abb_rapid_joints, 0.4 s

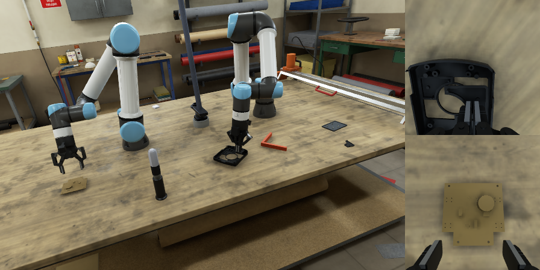R joints -92 -8 147 139 68 89, 275 -726 66, 38 -1 -93, -3 -100 0, 73. L joints 28 19 114 135 85 -27, 458 31 60, -2 -9 -100, 82 56 -7, 2. Camera 1444 -449 684, -85 27 -45, 34 94 -9
T_ROB_R: MoveAbsJ [-92.2,-7.8,146.8,138.9,67.6,89.2], vmax, fine, tool0;
T_ROB_R: g_MoveTo 73.0;
T_ROB_L: MoveAbsJ [28.0,19.4,113.8,135.0,84.7,-27.3], vmax, fine, tool0;
T_ROB_L: g_MoveTo 1.7;

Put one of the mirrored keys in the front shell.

T_ROB_L: MoveAbsJ [27.8,20.8,114.1,136.7,84.7,-27.5], vmax, fine, tool0;
T_ROB_L: g_MoveTo 0.0;
